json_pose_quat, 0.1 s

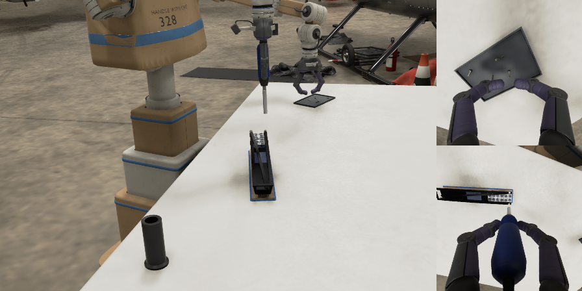R 481 -154 238, 1 -4 -100, -45 89 -4, 26, tips 0 -22 146, 0 21 146. L 432 363 28, 0 0 -100, -67 -75 0, 15, tips 0 16 130, 0 -16 131. Base. Camera 1042 -1380 558, -47 80 -37, 87 49 -6
{"right": {"position": [0.481, -0.154, 0.238], "rotation": [0.002, -0.233, 0.972, -0.019], "gripper": 0.026, "thumb": [0.000, -0.022, 0.146], "index": [0.000, 0.021, 0.146]}, "left": {"position": [0.432, 0.363, 0.028], "rotation": [0.000, 0.934, -0.356, 0.002], "gripper": 0.015, "thumb": [0.000, 0.016, 0.130], "index": [0.000, -0.016, 0.131]}, "base": [0.000, 0.000, 0.000]}

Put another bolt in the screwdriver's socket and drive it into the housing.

{"right": {"position": [0.481, -0.154, 0.239], "rotation": [0.002, -0.233, 0.972, -0.020], "gripper": 0.011, "thumb": [0.000, -0.006, 0.140], "index": [0.000, -0.004, 0.136]}, "left": {"position": [0.432, 0.363, 0.013], "rotation": [0.001, 0.930, -0.369, 0.001], "gripper": 0.013, "thumb": [0.000, 0.015, 0.130], "index": [0.000, -0.015, 0.131]}}
